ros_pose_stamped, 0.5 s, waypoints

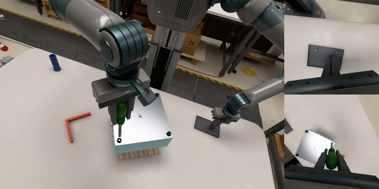R 702 -17 380, 0 0 -100, 74 -67 0, 35. L 347 430 15, -3 -1 -100, -24 97 0, 2. Base. Camera 932 75 805, -62 -11 -77, -32 94 13
right_pose: {position: {x: 0.7016, y: -0.0166, z: 0.3799}, orientation: {x: 0.913, y: 0.408, z: -0.002, w: 0.000}}
right_gripper: {position: 0.0346}
left_pose: {position: {x: 0.3468, y: 0.4298, z: 0.0153}, orientation: {x: 0.121, y: -0.993, z: 0.002, w: 0.014}}
left_gripper: {position: 0.0017}
base: {forward: 0.0000, left: 0.0000, turn_left: 0.000}

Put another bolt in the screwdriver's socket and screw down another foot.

right_pose: {position: {x: 0.7016, y: -0.0164, z: 0.3807}, orientation: {x: 0.913, y: 0.408, z: -0.002, w: 0.002}}
right_gripper: {position: 0.0248}
left_pose: {position: {x: 0.3504, y: 0.4134, z: 0.0554}, orientation: {x: 0.192, y: -0.981, z: 0.020, w: 0.031}}
left_gripper: {position: 0.0001}
base: {forward: -0.0001, left: 0.0002, turn_left: 0.000}
